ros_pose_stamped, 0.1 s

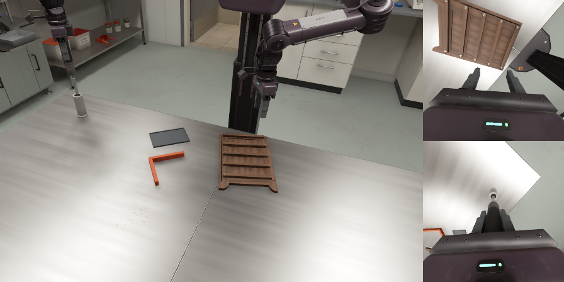R 434 -632 1034, -1 0 -100, -78 -63 1, 31. L 369 136 934, 0 0 -100, -87 -49 0, 60. Base. Camera 1323 247 1490, -76 -23 -60, -32 95 4
right_pose: {position: {x: 0.4345, y: -0.6318, z: 1.0343}, orientation: {x: 0.903, y: -0.430, z: -0.005, w: 0.003}}
right_gripper: {position: 0.0311}
left_pose: {position: {x: 0.3695, y: 0.1356, z: 0.9340}, orientation: {x: -0.863, y: 0.504, z: 0.000, w: 0.002}}
left_gripper: {position: 0.0600}
base: {forward: 0.0000, left: 0.0000, turn_left: 0.000}

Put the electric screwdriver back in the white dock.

right_pose: {position: {x: 0.4352, y: -0.6315, z: 1.0100}, orientation: {x: 0.903, y: -0.430, z: -0.004, w: 0.003}}
right_gripper: {position: 0.0000}
left_pose: {position: {x: 0.3694, y: 0.1357, z: 0.9341}, orientation: {x: -0.863, y: 0.504, z: 0.000, w: 0.002}}
base: {forward: 0.0000, left: -0.0001, turn_left: 0.000}
